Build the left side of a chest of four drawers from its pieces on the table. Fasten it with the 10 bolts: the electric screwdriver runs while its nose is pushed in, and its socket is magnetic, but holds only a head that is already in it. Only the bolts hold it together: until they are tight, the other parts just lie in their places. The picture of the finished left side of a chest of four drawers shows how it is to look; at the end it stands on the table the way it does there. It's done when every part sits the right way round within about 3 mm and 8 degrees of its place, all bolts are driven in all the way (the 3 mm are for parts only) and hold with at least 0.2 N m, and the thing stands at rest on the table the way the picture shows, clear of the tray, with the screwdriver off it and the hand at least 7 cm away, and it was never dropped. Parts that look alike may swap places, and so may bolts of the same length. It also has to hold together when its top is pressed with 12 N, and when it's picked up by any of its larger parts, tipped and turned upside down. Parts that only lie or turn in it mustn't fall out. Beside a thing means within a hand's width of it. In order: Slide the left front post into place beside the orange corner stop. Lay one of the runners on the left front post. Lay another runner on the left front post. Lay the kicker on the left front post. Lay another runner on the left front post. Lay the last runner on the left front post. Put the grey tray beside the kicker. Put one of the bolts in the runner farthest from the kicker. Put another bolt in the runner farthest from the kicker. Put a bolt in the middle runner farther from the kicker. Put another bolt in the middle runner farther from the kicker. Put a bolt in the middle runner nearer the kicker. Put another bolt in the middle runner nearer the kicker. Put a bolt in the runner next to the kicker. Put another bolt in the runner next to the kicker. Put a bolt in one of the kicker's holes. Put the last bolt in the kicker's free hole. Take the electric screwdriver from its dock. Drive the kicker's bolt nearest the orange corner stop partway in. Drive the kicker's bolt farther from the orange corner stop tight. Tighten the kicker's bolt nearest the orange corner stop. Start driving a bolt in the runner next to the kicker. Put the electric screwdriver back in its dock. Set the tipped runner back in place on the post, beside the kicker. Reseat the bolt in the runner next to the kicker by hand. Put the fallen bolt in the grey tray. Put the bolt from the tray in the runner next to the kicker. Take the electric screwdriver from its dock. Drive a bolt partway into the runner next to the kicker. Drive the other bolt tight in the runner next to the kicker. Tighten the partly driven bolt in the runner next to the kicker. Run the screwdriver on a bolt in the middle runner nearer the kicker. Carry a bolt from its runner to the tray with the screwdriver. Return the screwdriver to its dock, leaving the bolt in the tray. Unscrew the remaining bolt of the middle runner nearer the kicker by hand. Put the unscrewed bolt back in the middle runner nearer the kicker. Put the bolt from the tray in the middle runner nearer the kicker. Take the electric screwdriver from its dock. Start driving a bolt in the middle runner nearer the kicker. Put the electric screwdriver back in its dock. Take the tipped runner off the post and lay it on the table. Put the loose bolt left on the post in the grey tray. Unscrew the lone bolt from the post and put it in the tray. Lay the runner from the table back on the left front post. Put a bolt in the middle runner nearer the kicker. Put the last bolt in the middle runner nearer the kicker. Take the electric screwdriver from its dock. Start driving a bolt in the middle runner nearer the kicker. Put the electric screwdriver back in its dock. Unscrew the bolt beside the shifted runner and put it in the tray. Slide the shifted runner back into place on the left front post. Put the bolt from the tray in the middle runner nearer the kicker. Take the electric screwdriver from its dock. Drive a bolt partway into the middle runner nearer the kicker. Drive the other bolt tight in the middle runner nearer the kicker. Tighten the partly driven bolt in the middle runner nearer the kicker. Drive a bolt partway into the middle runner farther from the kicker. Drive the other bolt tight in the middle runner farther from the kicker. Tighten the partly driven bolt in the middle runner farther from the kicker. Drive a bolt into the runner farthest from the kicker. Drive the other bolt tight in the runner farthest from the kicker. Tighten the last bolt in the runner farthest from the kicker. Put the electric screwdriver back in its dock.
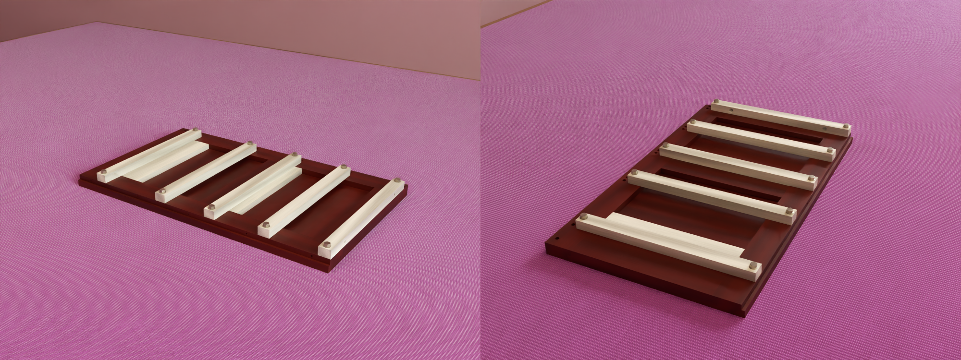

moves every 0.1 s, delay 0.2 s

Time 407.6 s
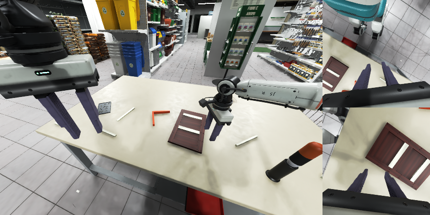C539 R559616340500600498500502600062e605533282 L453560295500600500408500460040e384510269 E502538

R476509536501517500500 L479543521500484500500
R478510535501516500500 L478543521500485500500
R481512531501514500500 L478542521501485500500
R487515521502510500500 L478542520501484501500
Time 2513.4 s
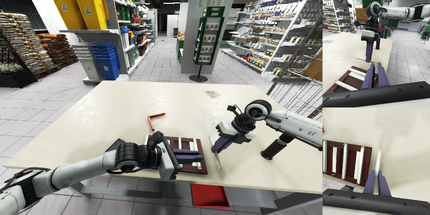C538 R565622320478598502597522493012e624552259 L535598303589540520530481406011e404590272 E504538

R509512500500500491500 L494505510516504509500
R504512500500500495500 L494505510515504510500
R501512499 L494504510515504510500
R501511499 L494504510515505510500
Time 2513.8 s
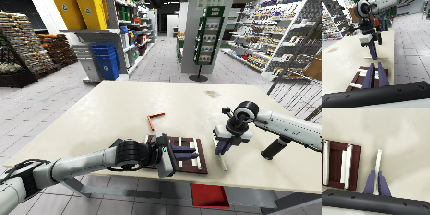C539 R577629324498600501600502493012e628553268 L539601311584547527526509404011e410587279 E504538

R500507500 L494505510515505511500
R500504500 L494505510514505511500
L494504510514505511500
R500502500 L493505510514505511500
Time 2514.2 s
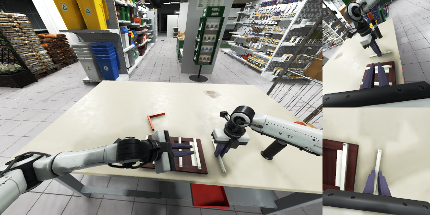C539 R578633324499600501600501493012e627555268 L537603315578553533516534407011e411583283 E504538

L494505510513506512500
L494505510512506512500e503484512
L494505510512507512500
L493504510513507512500
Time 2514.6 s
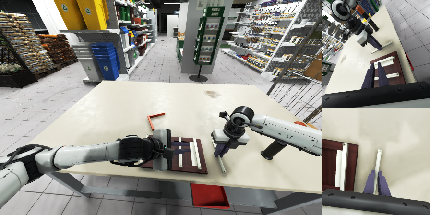C538 R571632320499600501600501493012e620554264 L528604315572558538501554416011e405577284 E504538

L493504510512507513500
L494505510511507513500
L494505510511507513500
L493505510512507513500
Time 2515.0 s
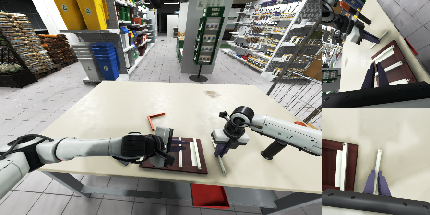C538 R571632320499600501600501493012e620554264 L525606319564563543481567429011e406570288 E504538

L493504510511507514500
L494504510510508514500
L494504510510508514500
L493505510510508514500
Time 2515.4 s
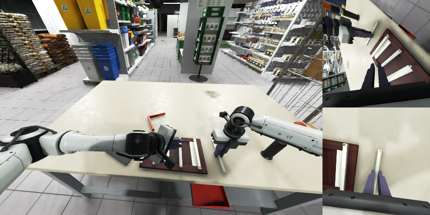C538 R571632320499600501600501493012e620554264 L523608323556568548460572444011e409565292 E504538

L494504510509508514500
L494504510509508514500
L493504509508509514500
L493504509508509514500
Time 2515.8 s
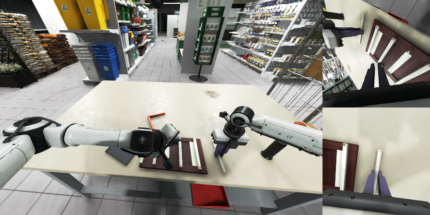C538 R571632320499600501600501493012e620554264 L520610327547571551438569461011e412559295 E504538

L493504510507509514500
L494505509507509515500e510483507
L494505509507509515500
L493504510506509515500
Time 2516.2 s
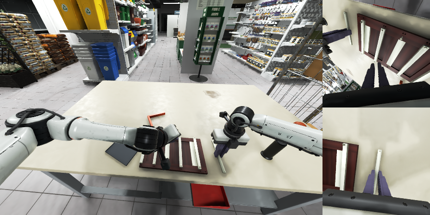C538 R571632320499600501600501493012e620554264 L517612330539574554421557479011e415553298 E504538

L493504510506509515500
L493504510506509516500
L493504510506509516500
L493503510506509515500
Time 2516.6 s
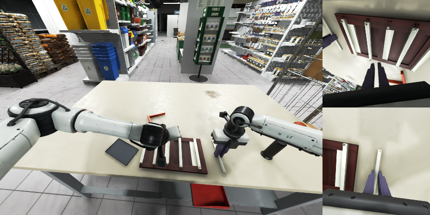C538 R571632320499600501600501493012e620554264 L514615334530576557408539496011e420547300 E504538

L493503509506509515500
L493505509506509515500
L495507508505507512500
L496510506503505508500
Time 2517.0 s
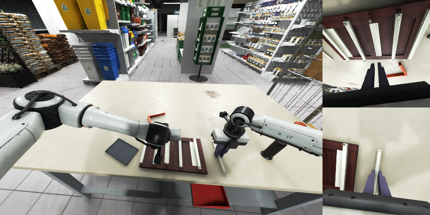C538 R571632320499600501600501493012e620554264 L511617338520577561402516512011e425542302 E504538

L498512503501503504500
L499512501500501502500
L500508499
hold
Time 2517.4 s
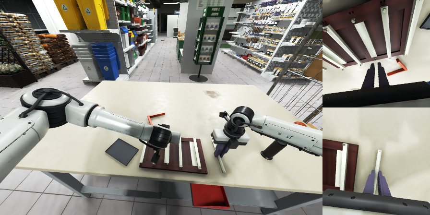C538 R571632320499600501600501493012e620554264 L509621341515576563402502521011e429542303 E504538

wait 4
L500500501
hold
hold
hold
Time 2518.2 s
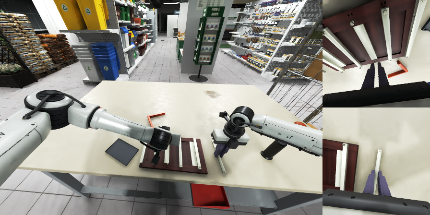C538 R571632320499600501600501493012e620554264 L509623341515576563402501521011e429543303 E504538

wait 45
L500502500500501500500
L500506501500504500500
L500508501500504500500
L500507501
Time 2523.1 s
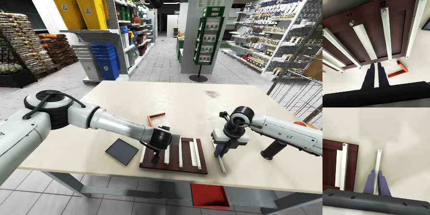C538 R571632320499600501600501493012e620554264 L509623341516576563403501523011e429543303 E504538

L500506500
L500505500
L500504500
L501503500
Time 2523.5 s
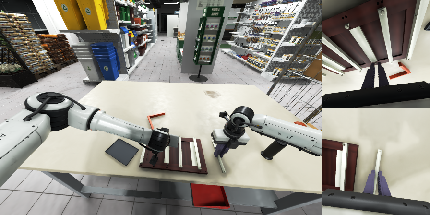C538 R571632320499600501600501493012e620554264 L509626341517576562403501525011e428544302 E504538

hold
L500501500500500500489
hold
hold
hold
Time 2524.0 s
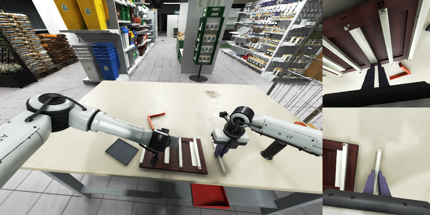C538 R571632320499600501600501493012e620554264 L509627341517576563403501525011e429545302 E504538

hold
hold
hold
hold
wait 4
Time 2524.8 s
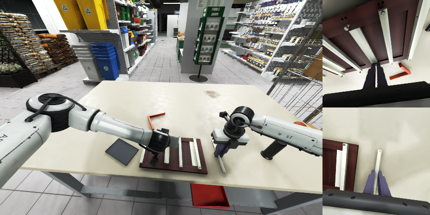C538 R571632320499600501600501493012e620554264 L509627341517576563403501525006e428545302 E504538

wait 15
L500500500
L499493500
L495486499500498500500
L484487494500492500500
L473493489500487500500
L466498487500484500500
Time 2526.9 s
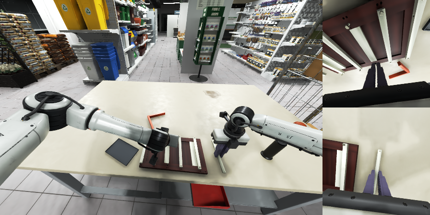C538 R571632320499600501600501493012e620554264 L508624341517576563403501524006e427543302 E504538

L461501486500483500500
L460503485500482500500
L460503484500482501500
L460502484500481501500
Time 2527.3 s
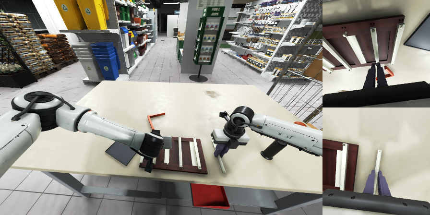C538 R571632320499600501600501493012e620554264 L494622335503576565400502502006e422543301 E504538

L460501484500481501500
L460502483500482501500
L461503483500482500500
L463503484500483500500
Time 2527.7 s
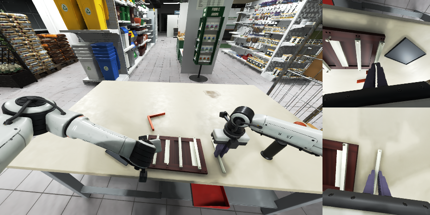C538 R571632320499600501600501493012e620554264 L477623328485576563403502475006e416546299 E504538

L468503486499485501500
L477506490499489501500
L487509494500494500500
L494510498500497500500
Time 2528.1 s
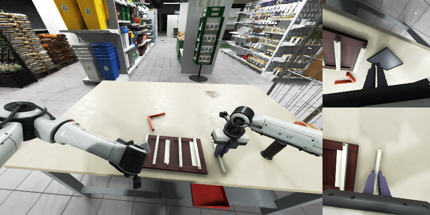C538 R571632320499600501600501493012e620554264 L462624322470576558412502452006e410548297 E504538

L498509499
L500507499
L500504500
L500502501
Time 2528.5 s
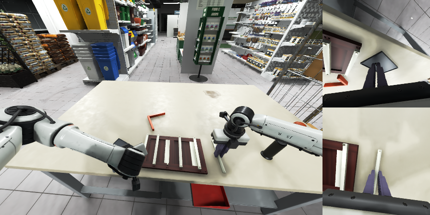C538 R571632320499600501600501493012e620554264 L458628320466576555416501446006e409551296 E504538

L500502501
hold
hold
hold
